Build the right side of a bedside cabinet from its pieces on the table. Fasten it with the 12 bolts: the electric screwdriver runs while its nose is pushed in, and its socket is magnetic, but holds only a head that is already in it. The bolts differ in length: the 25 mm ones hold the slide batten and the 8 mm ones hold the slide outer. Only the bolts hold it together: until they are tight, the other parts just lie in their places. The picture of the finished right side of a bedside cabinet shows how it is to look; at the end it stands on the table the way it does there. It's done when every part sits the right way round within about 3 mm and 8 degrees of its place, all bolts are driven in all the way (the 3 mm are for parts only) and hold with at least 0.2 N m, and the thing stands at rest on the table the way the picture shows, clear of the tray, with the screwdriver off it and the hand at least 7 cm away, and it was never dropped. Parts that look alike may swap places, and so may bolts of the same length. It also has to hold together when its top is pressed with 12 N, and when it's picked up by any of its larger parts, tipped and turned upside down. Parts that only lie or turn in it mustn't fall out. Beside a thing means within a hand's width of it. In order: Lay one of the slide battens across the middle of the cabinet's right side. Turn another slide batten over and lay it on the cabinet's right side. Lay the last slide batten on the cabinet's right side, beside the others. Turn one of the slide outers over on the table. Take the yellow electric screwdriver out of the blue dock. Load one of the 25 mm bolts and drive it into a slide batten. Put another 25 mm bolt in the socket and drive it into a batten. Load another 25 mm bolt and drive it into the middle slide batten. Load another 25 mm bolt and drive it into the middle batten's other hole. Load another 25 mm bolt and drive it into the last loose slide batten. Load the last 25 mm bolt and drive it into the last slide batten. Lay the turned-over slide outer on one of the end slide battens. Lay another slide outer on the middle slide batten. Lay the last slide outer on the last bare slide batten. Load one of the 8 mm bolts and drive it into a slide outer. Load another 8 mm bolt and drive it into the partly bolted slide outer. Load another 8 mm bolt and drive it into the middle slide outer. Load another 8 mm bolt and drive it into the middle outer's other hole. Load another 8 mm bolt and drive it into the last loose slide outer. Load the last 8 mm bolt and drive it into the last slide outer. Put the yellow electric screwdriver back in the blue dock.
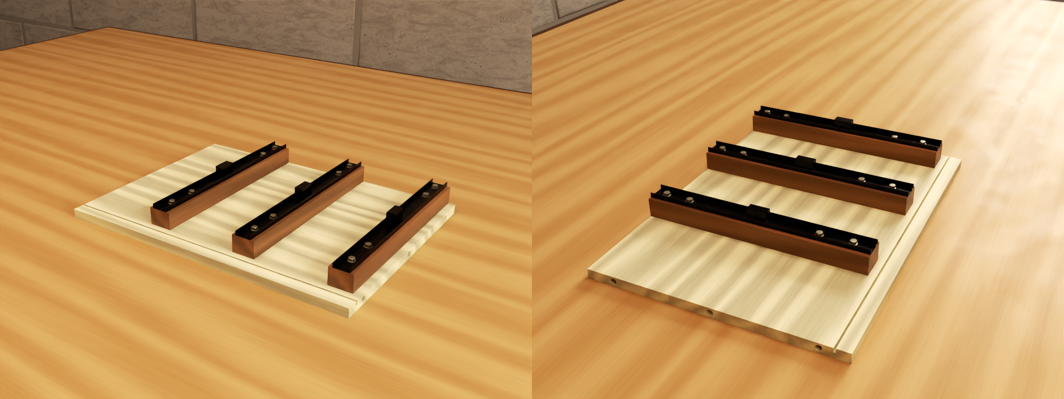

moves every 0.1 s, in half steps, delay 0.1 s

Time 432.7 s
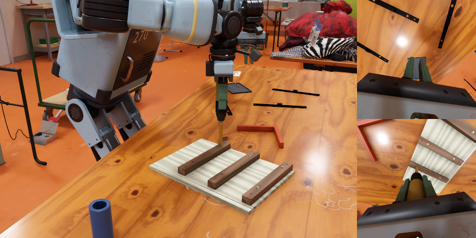C522 R525582475501600500493500400032e460514436 L569582606500600500400500507014e548531680

hold
R498520499
hold
hold
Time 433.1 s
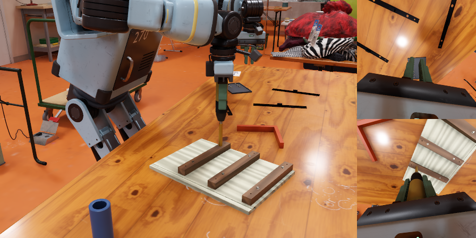C522 R525582475501600500493500400032e460514436 L569582606500600500400500507014e548531680

hold
hold
hold
hold
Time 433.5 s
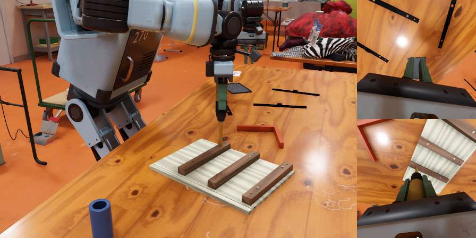C522 R525582475501600500493500400032e460514436 L569582606500600500400500507014e548531680

hold
R498520499
R498520499500500500500
hold
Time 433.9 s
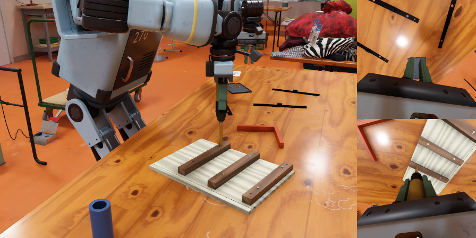C522 R525582475501600500493500400032e460514436 L569582606500600500400500507014e548531680

R499522497
hold
R498522499
hold
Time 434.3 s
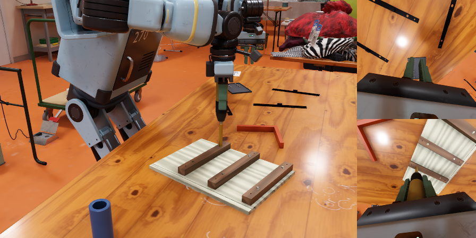C522 R525582475501600500493500400032e460514436 L569582606500600500400500507014e548531680

hold
hold
hold
hold
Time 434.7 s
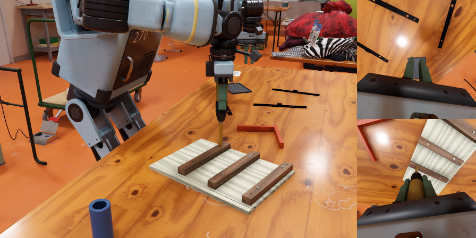C522 R525582475501600500493500400032e460514436 L569582606500600500400500507014e548531680

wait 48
R499518497 L502502497500504500536
R499510497 L508508491500514500500
R501504498 L515516483500526500500
R500498500 L520522475500542500500
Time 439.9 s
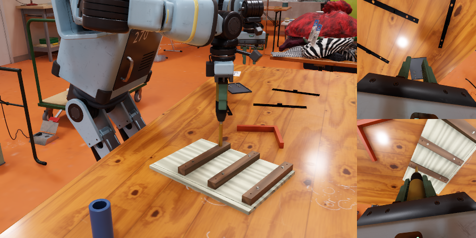C522 R525582475501600500493500400032e460514436 L570583606500600500401500512036e548531680

R502496504497500501500 L525526471500552500500
R506500509491500506500 L528530465500558500500
R515504514487500513500 L530534462500562500500
R521506520481500519500 L530534462500562500500
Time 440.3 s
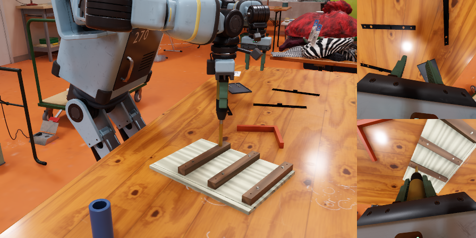C522 R526581476499600497493497400032e463513437 L575588599500600500412500547050e552535673

R524508526475500522500 L527534463500564500500
R523512528473500521500 L528532461500564500500
R522510525476500521500 L528530461500562500500e519506458
R518504520481500516500 L528528461498562499500
